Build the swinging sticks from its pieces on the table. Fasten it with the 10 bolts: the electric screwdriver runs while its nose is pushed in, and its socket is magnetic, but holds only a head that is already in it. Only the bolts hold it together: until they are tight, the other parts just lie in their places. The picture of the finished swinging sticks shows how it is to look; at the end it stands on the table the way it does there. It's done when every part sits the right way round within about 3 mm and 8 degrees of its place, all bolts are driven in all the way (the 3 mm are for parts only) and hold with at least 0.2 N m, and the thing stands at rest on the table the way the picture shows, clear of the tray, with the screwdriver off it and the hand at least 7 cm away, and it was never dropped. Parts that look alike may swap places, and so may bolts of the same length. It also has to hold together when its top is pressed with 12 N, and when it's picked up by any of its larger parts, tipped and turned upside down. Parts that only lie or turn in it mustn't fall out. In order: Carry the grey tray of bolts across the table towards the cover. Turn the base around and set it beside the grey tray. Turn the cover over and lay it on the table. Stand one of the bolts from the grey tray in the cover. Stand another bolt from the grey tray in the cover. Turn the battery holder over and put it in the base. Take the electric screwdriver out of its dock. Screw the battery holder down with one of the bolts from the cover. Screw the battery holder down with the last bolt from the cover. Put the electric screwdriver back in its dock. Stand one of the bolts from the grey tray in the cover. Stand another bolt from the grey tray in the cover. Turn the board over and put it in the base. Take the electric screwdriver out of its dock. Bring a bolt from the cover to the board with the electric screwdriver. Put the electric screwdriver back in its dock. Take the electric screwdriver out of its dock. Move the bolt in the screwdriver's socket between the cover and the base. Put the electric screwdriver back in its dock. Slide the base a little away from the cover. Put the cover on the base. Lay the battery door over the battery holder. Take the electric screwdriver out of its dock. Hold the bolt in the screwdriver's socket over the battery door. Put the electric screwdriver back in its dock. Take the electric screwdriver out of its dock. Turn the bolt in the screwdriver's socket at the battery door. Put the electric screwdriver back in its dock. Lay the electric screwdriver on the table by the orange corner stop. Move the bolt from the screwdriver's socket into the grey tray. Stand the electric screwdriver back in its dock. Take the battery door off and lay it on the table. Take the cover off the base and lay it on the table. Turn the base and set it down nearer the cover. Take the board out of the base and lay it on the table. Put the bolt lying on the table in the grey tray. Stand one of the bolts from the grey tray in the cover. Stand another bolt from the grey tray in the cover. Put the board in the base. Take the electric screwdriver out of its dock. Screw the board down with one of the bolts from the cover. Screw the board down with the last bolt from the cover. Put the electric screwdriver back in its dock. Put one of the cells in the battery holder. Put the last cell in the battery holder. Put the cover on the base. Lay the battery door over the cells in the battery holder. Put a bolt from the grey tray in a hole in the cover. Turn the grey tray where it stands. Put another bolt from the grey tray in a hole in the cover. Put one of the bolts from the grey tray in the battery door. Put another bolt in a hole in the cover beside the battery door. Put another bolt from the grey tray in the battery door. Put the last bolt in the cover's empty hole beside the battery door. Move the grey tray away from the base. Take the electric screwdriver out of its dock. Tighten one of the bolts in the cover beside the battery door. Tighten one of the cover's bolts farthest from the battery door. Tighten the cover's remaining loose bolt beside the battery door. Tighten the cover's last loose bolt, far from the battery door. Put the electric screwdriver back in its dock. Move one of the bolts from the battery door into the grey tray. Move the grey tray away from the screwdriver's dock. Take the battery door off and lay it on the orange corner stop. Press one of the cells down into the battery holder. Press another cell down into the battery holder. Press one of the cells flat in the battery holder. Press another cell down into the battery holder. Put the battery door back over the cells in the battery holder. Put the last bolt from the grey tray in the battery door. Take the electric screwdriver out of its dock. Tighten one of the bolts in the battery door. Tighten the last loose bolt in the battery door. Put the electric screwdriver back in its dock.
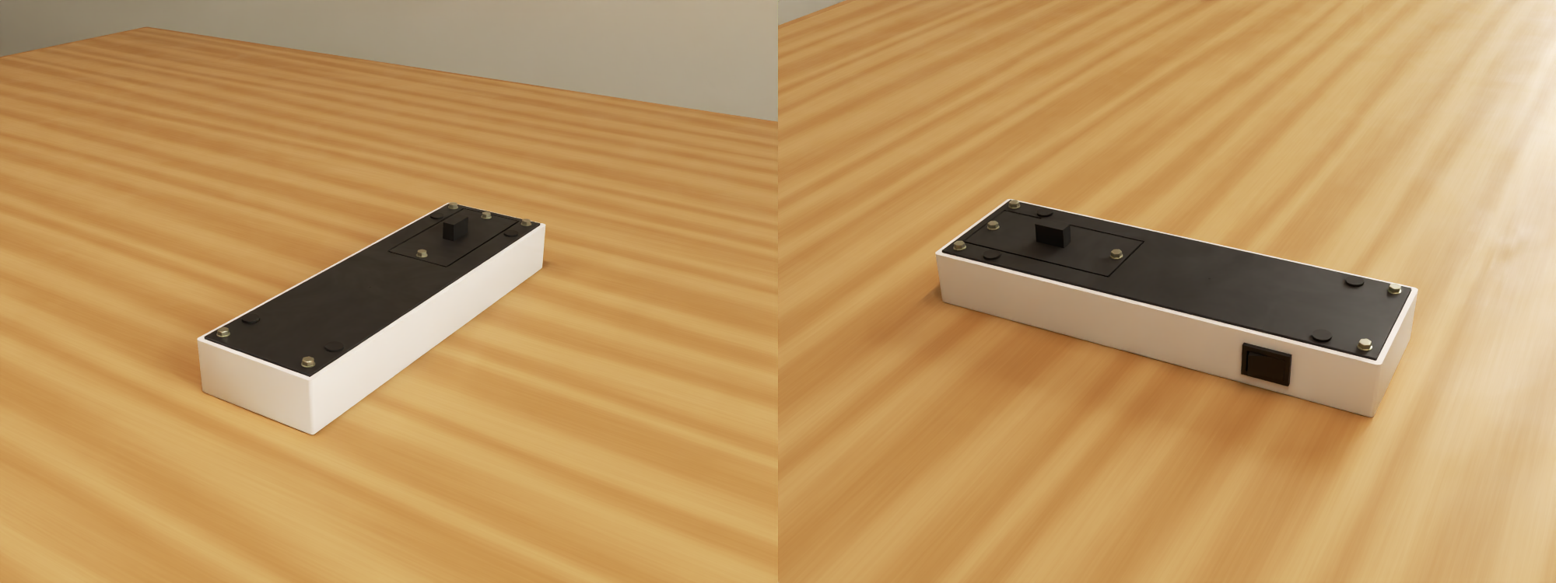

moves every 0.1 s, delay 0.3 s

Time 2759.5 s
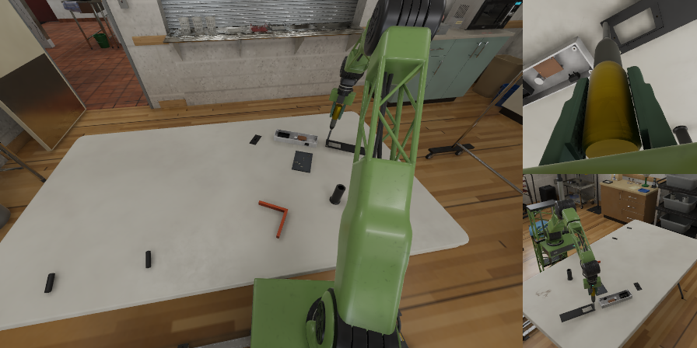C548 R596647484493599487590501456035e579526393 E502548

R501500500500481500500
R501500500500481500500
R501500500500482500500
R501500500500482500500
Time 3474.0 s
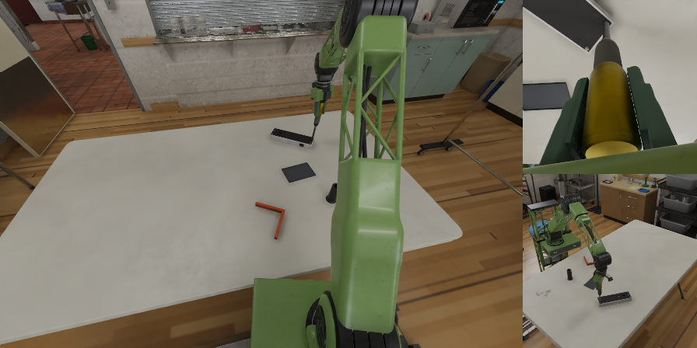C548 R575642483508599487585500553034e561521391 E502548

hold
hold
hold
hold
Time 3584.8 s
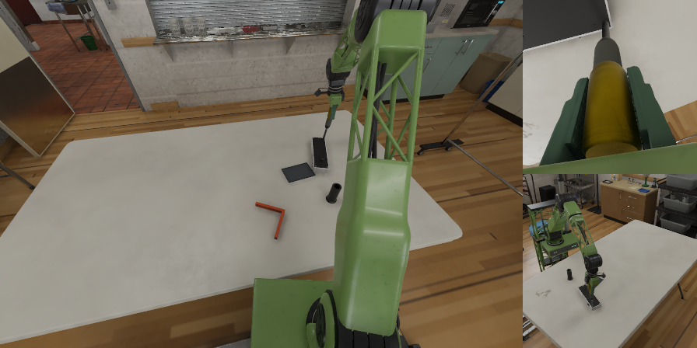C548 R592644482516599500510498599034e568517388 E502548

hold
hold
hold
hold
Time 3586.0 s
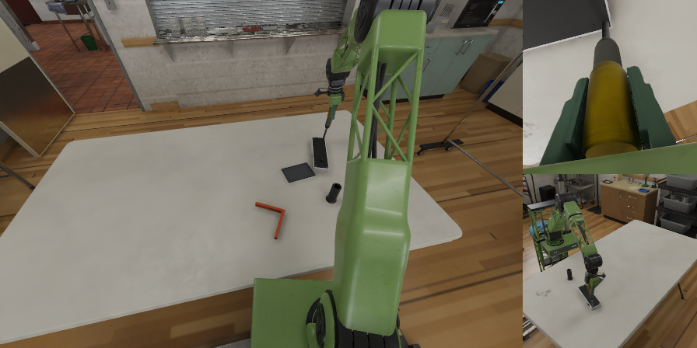C548 R592644482516599500510498599034e568517388 E502548

R500497498500500500500
R499499496502500500500
R498500495503500500500
R498499494503500500500
R499500494503500500500
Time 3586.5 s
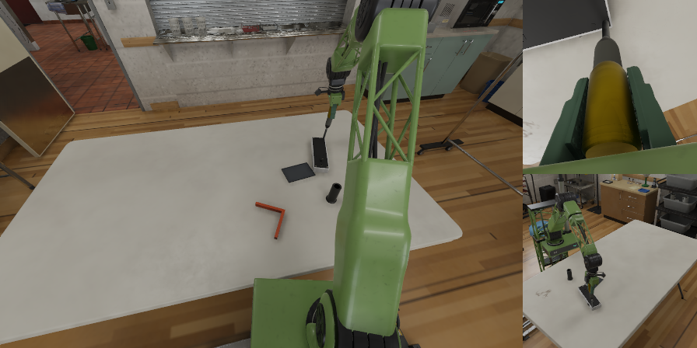C548 R592643482516599501510498599034e568516387 E502548

R498500493504500500500
R498500492505500500500
R498501491505500500500
R499501490505500500500
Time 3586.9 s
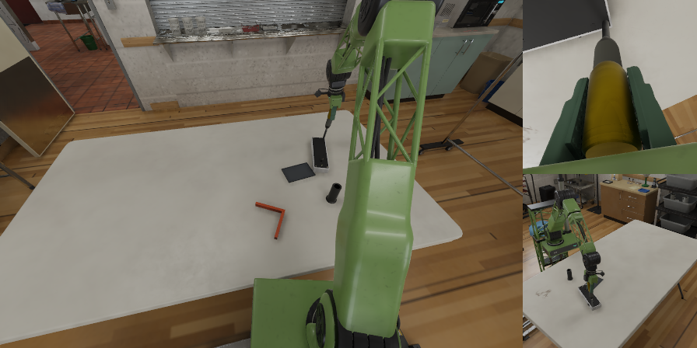C548 R591643480517598507510491599034e567513383 E502548

R499501490505500500500
R500501490505500500500
R499502490506500499500
R499501490506500499500
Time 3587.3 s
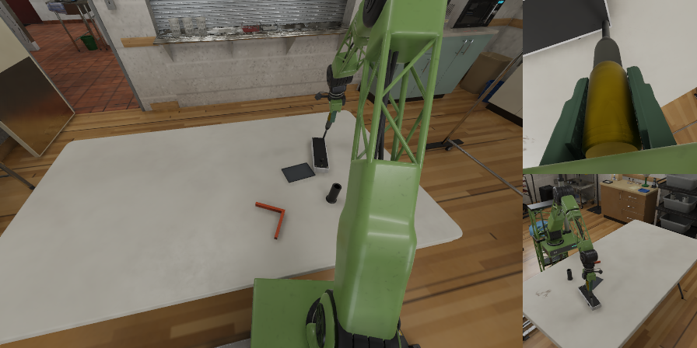C548 R591644476519597517510481598034e567508378 E502548

R498501490505500500500
R499502491505500500500
R499501491506500499500
R500502491506500499500
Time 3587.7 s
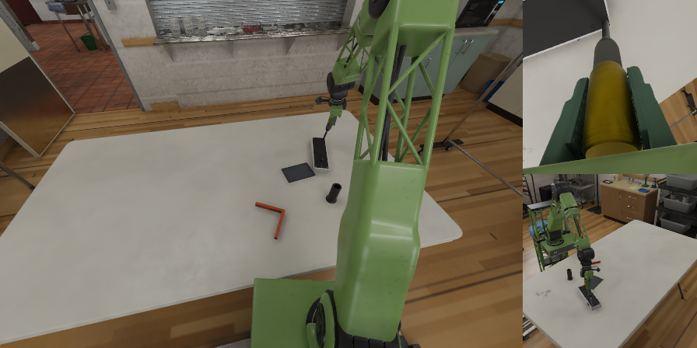C548 R591644472520594528510470595034e566503373 E502548

R499502491506500499500
R498502491506500500500
R499501493505500500500
R500500495504500500500
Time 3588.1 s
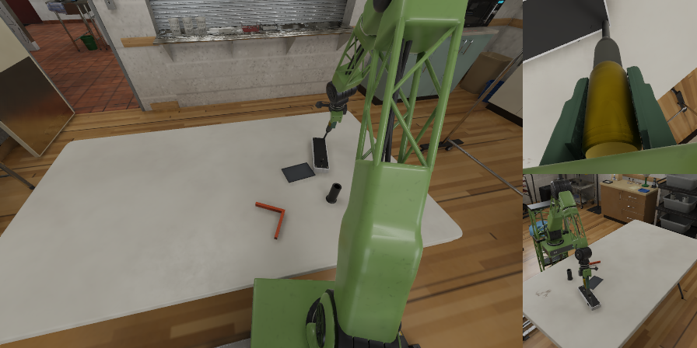C548 R591646469521590537510460591034e566500370 E502548

R499496496
R499491499499500500500
R500490502497500500500
R501490505496500500500
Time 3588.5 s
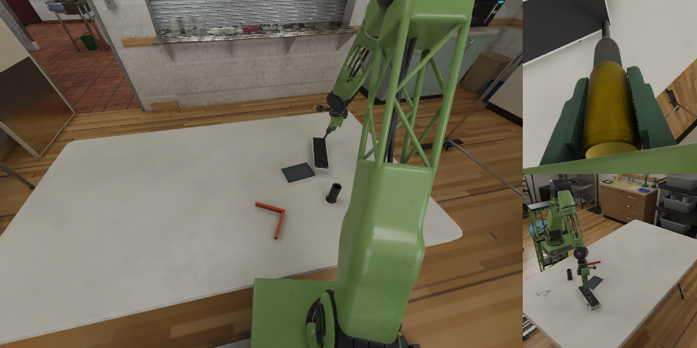C548 R590647466522587544509453588034e566499368 E502548

R501490505496500500500
R500490505496500501500
R500490505496500501500
R501488506495500501500
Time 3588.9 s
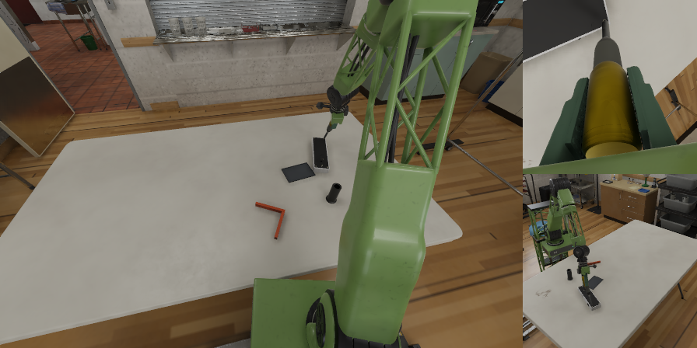C548 R590643466522589541509456590034e566498367 E502548

R501485507494500501500
R501488506495500500500
R500494503
R500497501500500500500
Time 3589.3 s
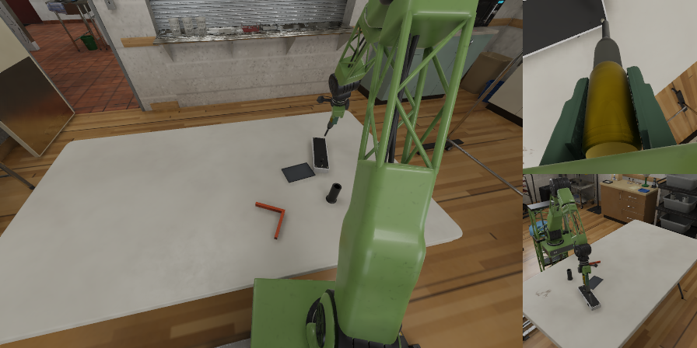C548 R590638469520592534510463592034e566498366 E502548

hold
hold
hold
hold
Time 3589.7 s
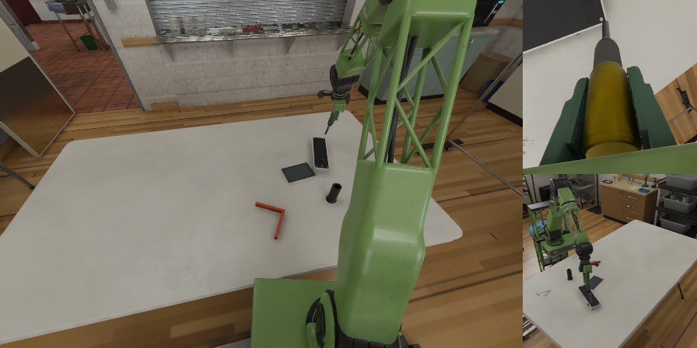C548 R591635470520593530510468594034e565498367 E502548

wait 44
R499497490499500500500
R497495478498499500500
R496491465497499500500
R496491456495499500500
R495489451495498500500
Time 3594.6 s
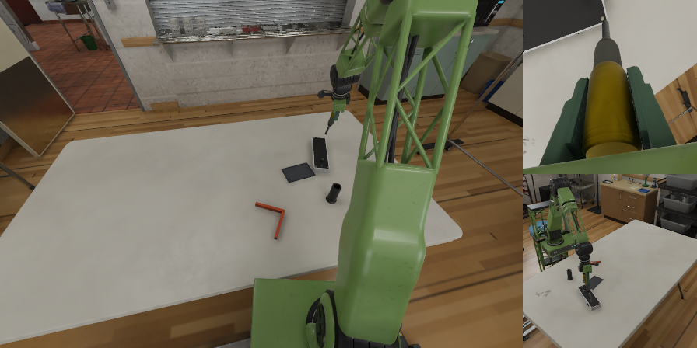C548 R590635468520594529510468594034e565497365 E502548

R494489450494498501500
R494490449494498501500
R496489449494498500500
R496487448494499500500
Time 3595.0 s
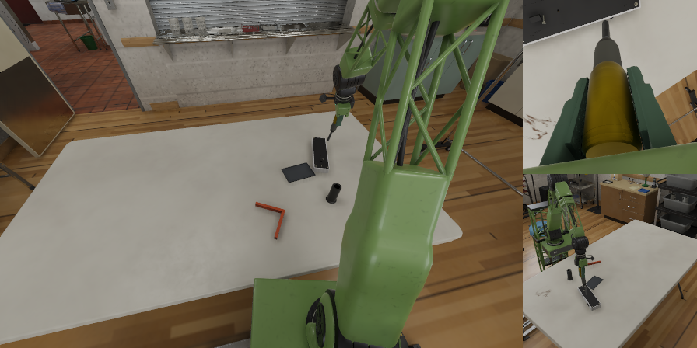C548 R589631450520595525507474596034e564489354 E502548

R495487448494499501500
R494488448494498501500
R495488448494498500500
R495489449495498500500
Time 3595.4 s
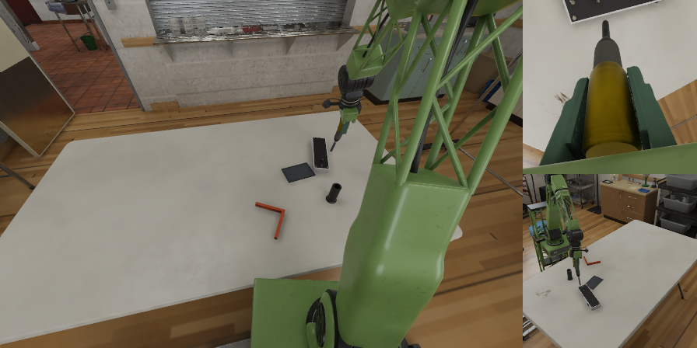C548 R587627428519597517505482598034e562480339 E502548

R496491449494498501500
R496492451494498501500
R495493455495499500500
R495493464496499500500
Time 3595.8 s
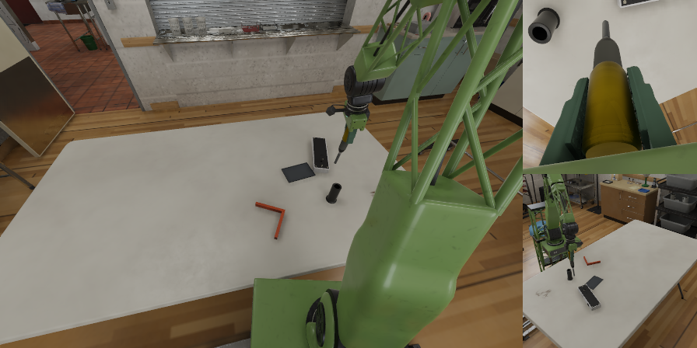C548 R584622405518598510502490599034e560473323 E502548

R496495476497499501500
R498497486
R499497493499500500500
R499498497
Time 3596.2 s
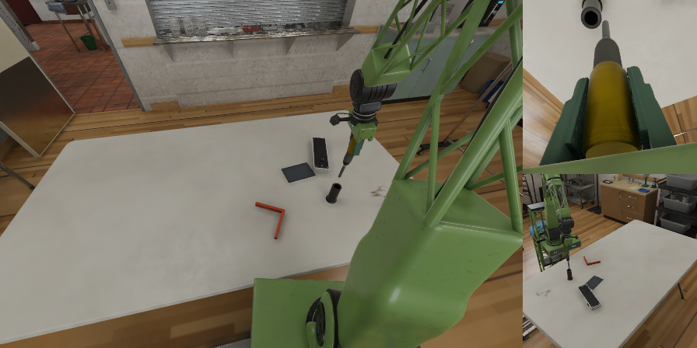C548 R582619385517598503500497600034e558468310 E502548

hold
hold
hold
hold
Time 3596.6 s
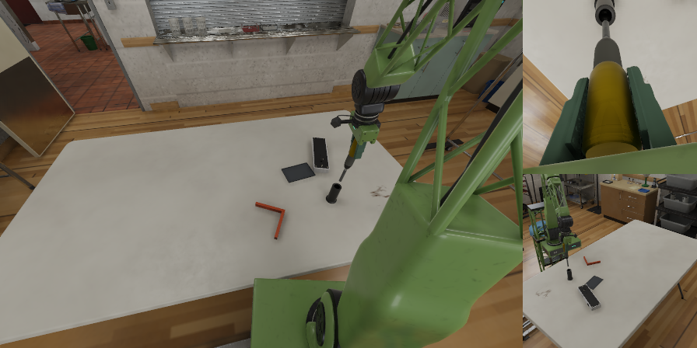C548 R582618381516599502499499600034e558467307 E502548

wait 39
R500504500
R499514501
R499523501
R500527501
R501529501
